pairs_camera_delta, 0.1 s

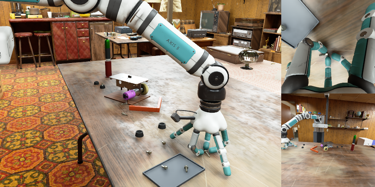R 201 185 763, 0 94 35, 84 -18 51, 20, tips 0 -18 133, 113 -37 129, 10 14 132, -11 15 132, -112 -36 129. Base. Camera 437, 0 -94 -35

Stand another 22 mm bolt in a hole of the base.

position x=+0 y=+0 z=+0 grip=-7 thumb thumb_x=+0 thumb_y=+4 thumb_z=+0 index index_x=+1 index_y=+0 index_z=-1 middle middle_x=-3 middle_y=-4 middle_z=+0 ring ring_x=+2 ring_y=-3 ring_z=+0 little little_x=+0 little_y=+0 little_z=+0 | base forward=+0 left=+0 turn_left=+0.0
